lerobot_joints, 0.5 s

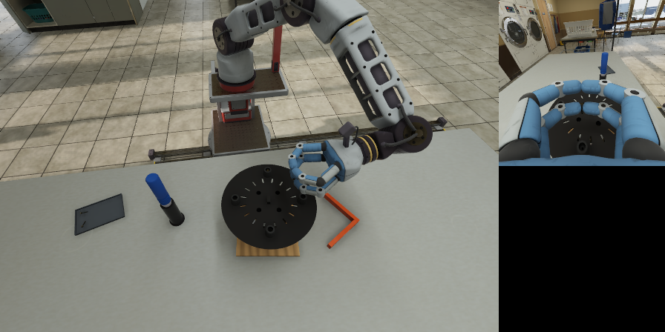R joints -26 56 68 -69 98 -139, 961 67 272, 12 -97 -21, -99 -11 -6, 0, tips 18 -7 130, 18 7 129, -18 9 130, -18 -9 130. Torso joints 380. Base. Camera 1235 -47 672, -62 6 -78, 13 99 -3
{"j1.pos": -26.0, "j2.pos": 56.2, "j3.pos": 67.9, "j4.pos": -69.5, "j5.pos": 98.3, "j6.pos": -138.7, "grip.pos": 0, "thumb_x.pos": 18.4, "thumb_y.pos": -7.3, "thumb_z.pos": 129.6, "index_x.pos": 18.4, "index_y.pos": 7.0, "index_z.pos": 128.9, "middle_x.pos": -18.4, "middle_y.pos": 8.6, "middle_z.pos": 129.7, "ring_x.pos": -18.4, "ring_y.pos": -9.2, "ring_z.pos": 129.6, "t1.pos": 380.0, "forward.pos": 0.0, "left.pos": 0.0, "turn_left.pos": 0.0}

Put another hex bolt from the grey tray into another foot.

{"j1.pos": -29.7, "j2.pos": 57.4, "j3.pos": 76.6, "j4.pos": -81.3, "j5.pos": 94.8, "j6.pos": -135.3, "grip.pos": 0, "thumb_x.pos": 18.4, "thumb_y.pos": -6.8, "thumb_z.pos": 129.4, "index_x.pos": 18.4, "index_y.pos": 7.1, "index_z.pos": 128.6, "middle_x.pos": -18.4, "middle_y.pos": 5.7, "middle_z.pos": 128.3, "ring_x.pos": -18.4, "ring_y.pos": -6.7, "ring_z.pos": 128.2, "t1.pos": 380.0, "forward.pos": 0.0, "left.pos": 0.0, "turn_left.pos": 0.0}
